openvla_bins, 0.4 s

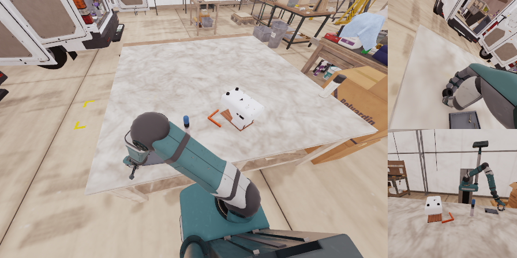R -369 234 804, 0 59 80, -91 -33 24, 19, tips 15 28 124, 24 62 125, 7 61 125. Base. Camera 800, 0 -60 -80

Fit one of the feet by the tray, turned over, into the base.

130 117 116 128 129 129 10 128 128 128 128 128 128 128 127 128 128 128 128
